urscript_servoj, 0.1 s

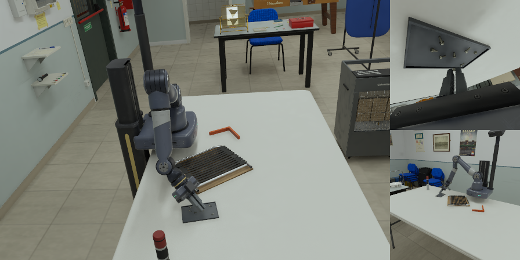R joints 85 63 92 96 36 -138, 233 -497 38, 61 -34 -71, 54 84 7, 6. Torso joints 531. Base. Camera 399 -1564 986, -13 87 -48, 99 9 -10
servoj([1.4856, 1.1024, 1.6130, 1.6699, 0.6210, -2.4121])
rq_move(241)
set_torso([0.531])
set_base([0.000, 0.000, 0.0000])

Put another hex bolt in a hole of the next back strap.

servoj([1.5140, 1.0327, 1.6934, 1.5355, 0.6311, -2.0718])
rq_move(255)
